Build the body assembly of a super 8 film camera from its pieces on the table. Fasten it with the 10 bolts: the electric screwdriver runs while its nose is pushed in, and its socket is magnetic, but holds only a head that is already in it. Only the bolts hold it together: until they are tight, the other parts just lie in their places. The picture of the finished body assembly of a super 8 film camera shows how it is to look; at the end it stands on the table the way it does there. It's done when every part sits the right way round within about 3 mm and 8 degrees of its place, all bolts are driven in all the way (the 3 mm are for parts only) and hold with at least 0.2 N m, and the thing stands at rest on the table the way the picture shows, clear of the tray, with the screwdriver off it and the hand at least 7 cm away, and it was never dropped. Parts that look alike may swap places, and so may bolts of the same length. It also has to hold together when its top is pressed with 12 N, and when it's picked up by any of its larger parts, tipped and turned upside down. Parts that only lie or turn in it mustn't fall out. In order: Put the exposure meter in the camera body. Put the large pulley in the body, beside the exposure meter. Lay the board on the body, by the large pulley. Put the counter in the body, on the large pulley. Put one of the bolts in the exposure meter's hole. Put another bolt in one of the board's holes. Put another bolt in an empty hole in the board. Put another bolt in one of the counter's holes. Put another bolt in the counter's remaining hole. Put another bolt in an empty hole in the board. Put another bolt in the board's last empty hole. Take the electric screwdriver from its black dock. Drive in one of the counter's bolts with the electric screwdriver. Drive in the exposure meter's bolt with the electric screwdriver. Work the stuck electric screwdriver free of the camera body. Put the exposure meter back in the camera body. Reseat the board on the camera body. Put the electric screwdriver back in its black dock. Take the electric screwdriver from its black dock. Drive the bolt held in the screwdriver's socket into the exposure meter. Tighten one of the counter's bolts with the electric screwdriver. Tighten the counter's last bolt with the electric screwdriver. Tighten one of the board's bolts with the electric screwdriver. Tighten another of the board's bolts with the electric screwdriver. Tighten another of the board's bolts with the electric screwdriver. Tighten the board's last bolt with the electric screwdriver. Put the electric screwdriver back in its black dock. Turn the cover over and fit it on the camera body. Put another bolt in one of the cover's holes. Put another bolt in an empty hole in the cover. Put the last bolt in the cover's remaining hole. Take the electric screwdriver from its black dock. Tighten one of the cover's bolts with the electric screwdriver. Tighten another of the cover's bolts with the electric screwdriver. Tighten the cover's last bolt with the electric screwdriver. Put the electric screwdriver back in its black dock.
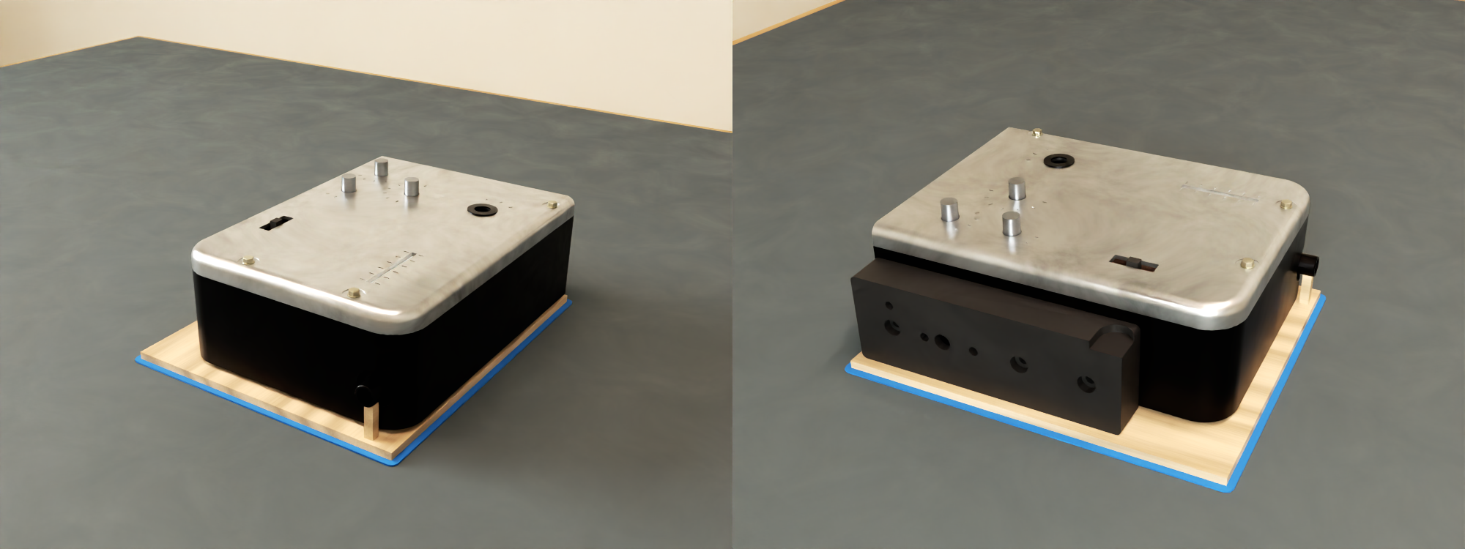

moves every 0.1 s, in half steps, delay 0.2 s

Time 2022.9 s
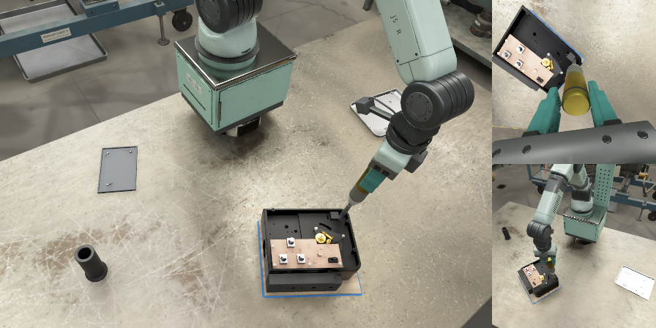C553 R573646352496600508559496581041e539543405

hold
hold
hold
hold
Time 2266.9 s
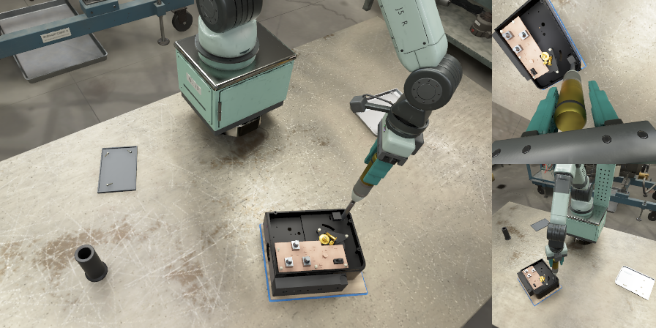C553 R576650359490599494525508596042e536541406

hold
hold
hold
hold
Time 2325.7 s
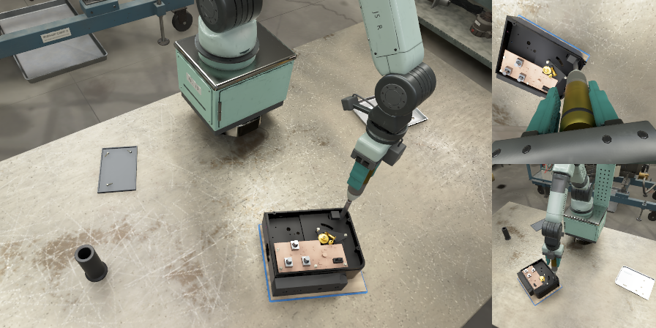C553 R572654358500600492570506571042e534539407

hold
hold
hold
hold
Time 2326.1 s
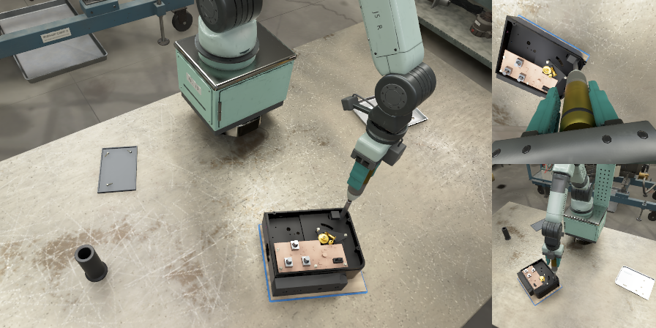C553 R572654358500600492570506571042e534539407

hold
hold
hold
hold
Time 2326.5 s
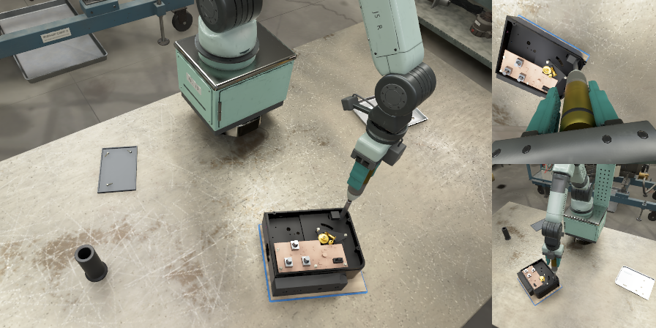C553 R572654358500600492570506571042e534539407

hold
hold
hold
hold
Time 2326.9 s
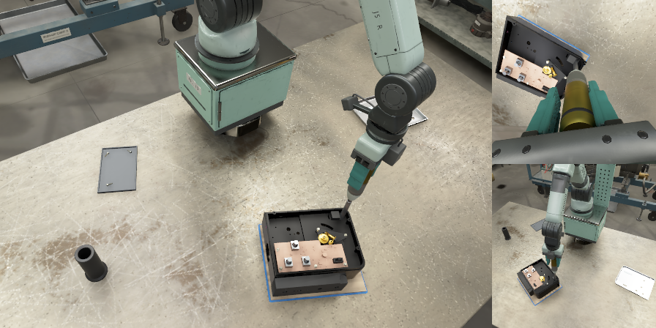C553 R572654358500600492570506571042e534539407

hold
hold
hold
hold
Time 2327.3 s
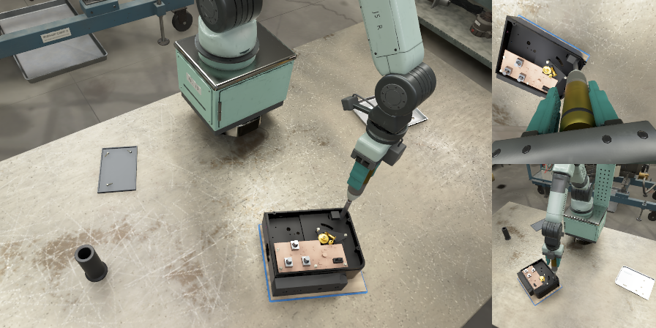C553 R572654358500600492570506571042e534539407

hold
hold
hold
hold
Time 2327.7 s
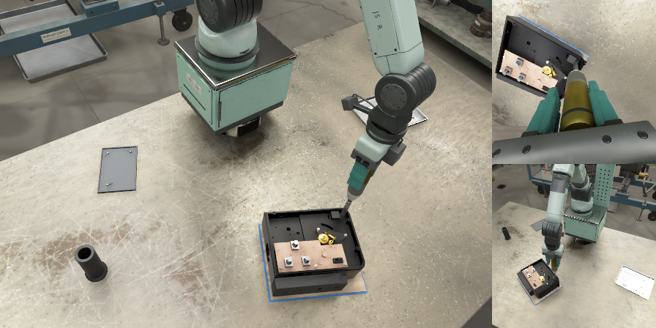C553 R572654358500600492570506571042e534539407

hold
hold
hold
hold
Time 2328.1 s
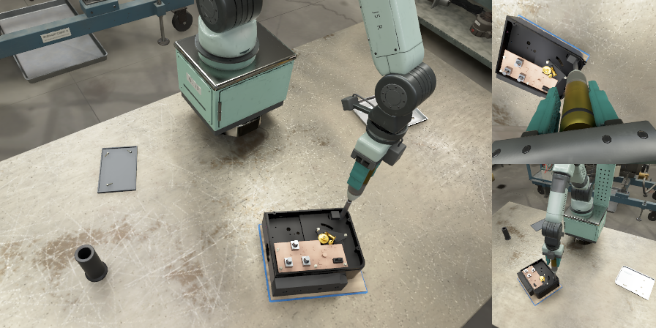C553 R572654358500600492570506571042e534539407

hold
hold
hold
hold
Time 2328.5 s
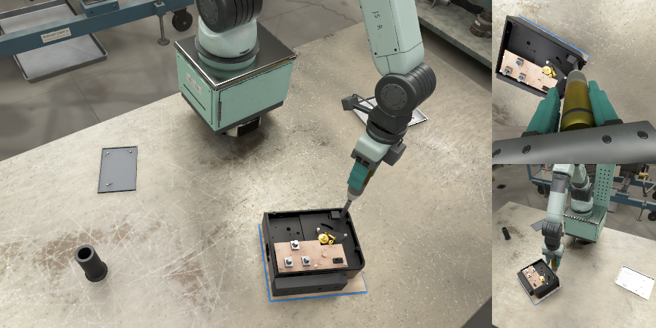C553 R572654358500600492570506571042e534539407

hold
hold
hold
hold
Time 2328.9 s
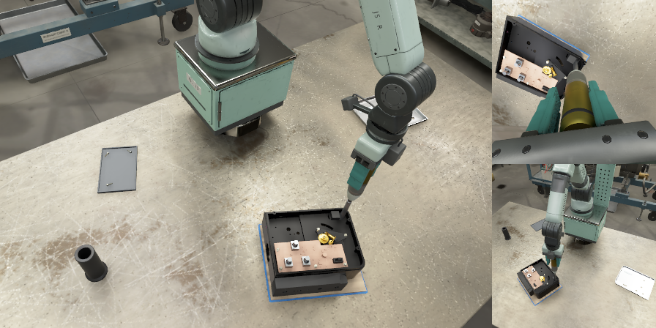C553 R572654358500600492570506571042e534539407

hold
hold
hold
hold
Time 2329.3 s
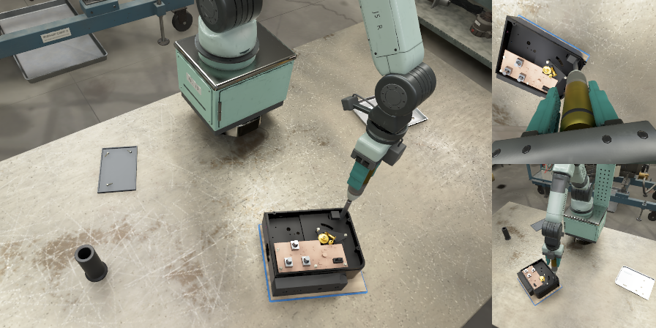C553 R572654358500600492570506571042e534539407

hold
hold
hold
hold
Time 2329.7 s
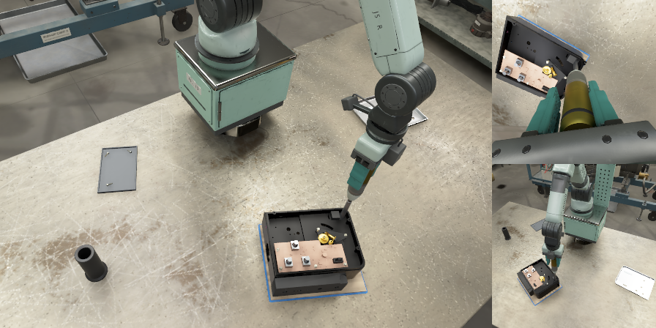C553 R572654358500600492570506571042e534539407

hold
hold
hold
hold
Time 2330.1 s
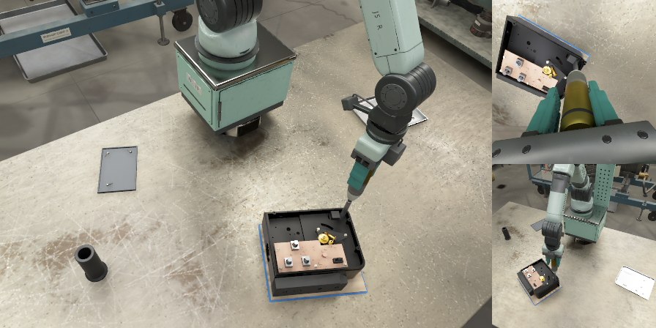C553 R572654358500600492570506571042e534539407

hold
hold
hold
hold
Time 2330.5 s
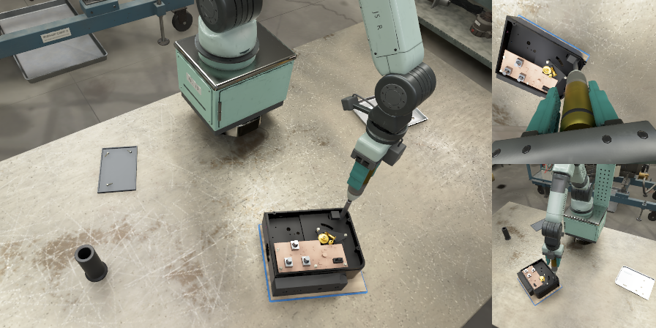C553 R572654358500600492570505571042e534539407

hold
hold
hold
hold
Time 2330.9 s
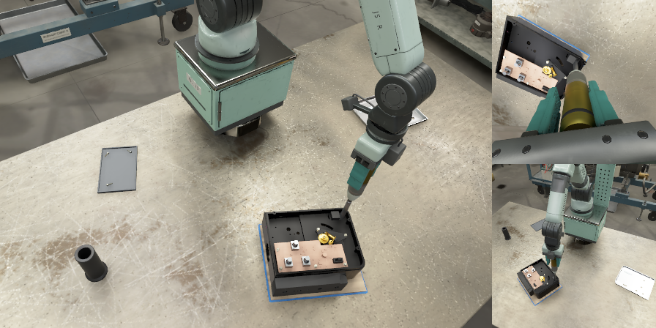C553 R572654358500600492570506571042e534539407

hold
hold
hold
hold
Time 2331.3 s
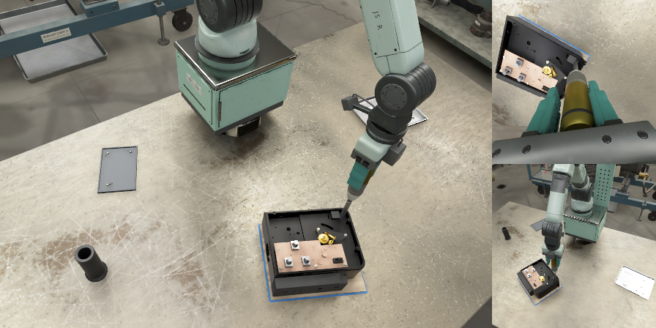C553 R572654358500600492570506571042e534539407

hold
hold
hold
hold
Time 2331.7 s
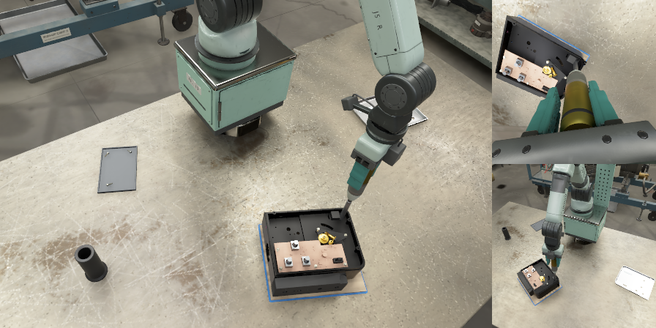C553 R572654358500600492570506571042e534539407

hold
hold
hold
hold
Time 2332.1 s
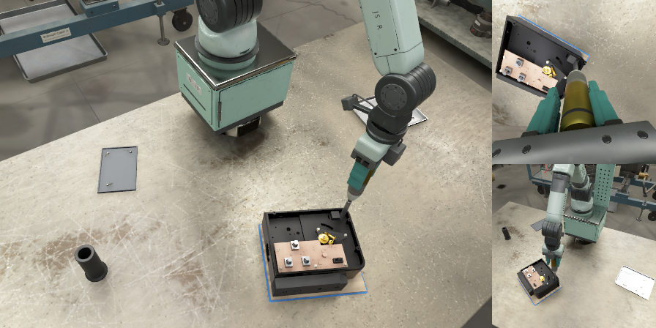C553 R572654358500600492570506571042e534539407

hold
hold
hold
hold
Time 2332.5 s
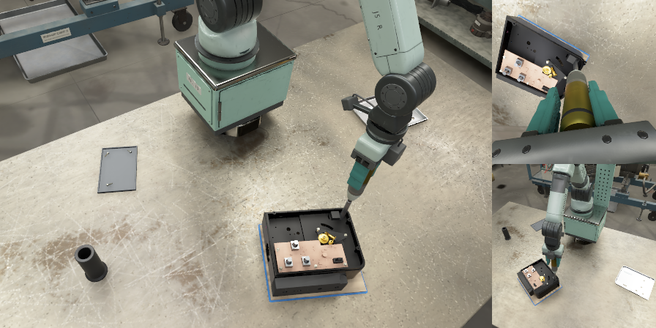C553 R572654358500600492570506571042e534539407

hold
hold
hold
hold
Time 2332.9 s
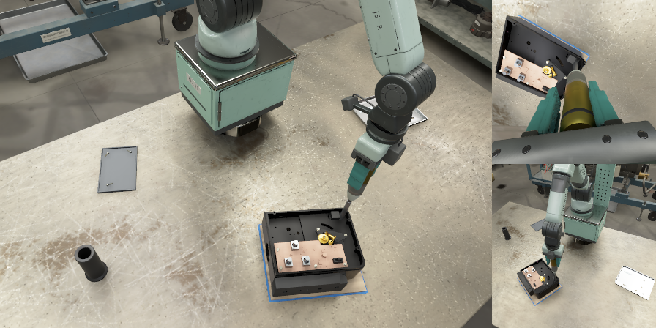C553 R572654358500600492570506571042e534539407

hold
hold
hold
hold
